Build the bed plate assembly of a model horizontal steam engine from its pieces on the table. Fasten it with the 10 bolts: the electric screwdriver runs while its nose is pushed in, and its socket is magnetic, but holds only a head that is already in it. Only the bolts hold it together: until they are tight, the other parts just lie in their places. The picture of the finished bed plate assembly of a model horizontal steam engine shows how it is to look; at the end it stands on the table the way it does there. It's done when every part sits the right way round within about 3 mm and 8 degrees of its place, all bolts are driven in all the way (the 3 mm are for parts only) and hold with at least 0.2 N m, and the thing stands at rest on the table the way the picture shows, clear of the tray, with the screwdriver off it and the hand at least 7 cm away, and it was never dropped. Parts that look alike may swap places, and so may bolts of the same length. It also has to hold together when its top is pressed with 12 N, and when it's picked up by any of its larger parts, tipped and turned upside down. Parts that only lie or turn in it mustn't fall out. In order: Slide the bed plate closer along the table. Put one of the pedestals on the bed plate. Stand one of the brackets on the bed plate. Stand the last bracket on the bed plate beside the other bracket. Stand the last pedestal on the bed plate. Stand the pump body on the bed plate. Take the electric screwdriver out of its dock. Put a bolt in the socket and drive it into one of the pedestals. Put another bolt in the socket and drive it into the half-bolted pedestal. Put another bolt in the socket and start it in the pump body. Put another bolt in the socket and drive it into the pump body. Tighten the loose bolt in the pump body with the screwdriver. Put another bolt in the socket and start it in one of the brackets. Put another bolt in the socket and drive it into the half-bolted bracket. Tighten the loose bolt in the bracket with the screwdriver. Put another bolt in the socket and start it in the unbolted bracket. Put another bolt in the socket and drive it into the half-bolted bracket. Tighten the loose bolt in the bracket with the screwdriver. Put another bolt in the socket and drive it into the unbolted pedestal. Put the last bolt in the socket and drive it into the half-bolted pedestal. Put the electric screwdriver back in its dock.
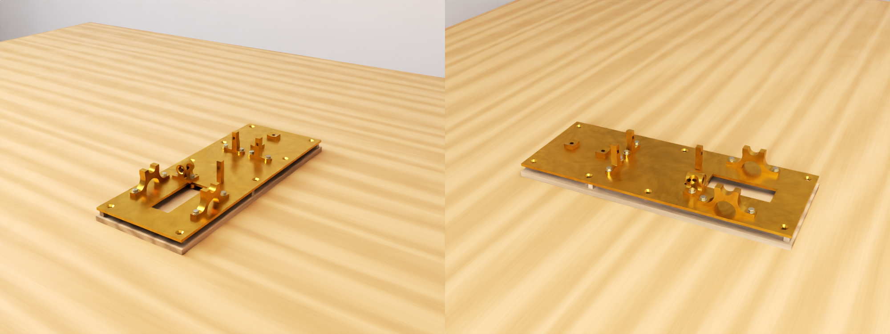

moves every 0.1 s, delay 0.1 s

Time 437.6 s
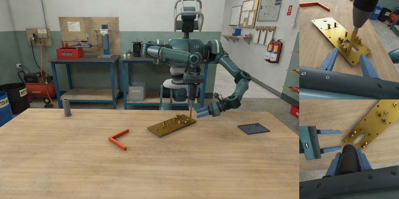C521 R562601521500600498400500495037e496539560 L570629520413545519521500598056e655589574

hold
R500498500
R500500500
hold
R500501501
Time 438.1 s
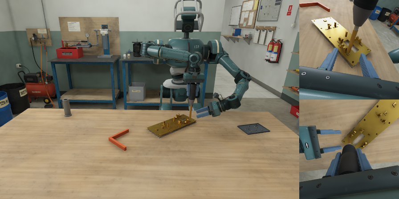C521 R562600521500600498400500495037e496539560 L570629520413545519521500598056e655589574

R500501500
R499501500e499498501
hold
R500499500
hold
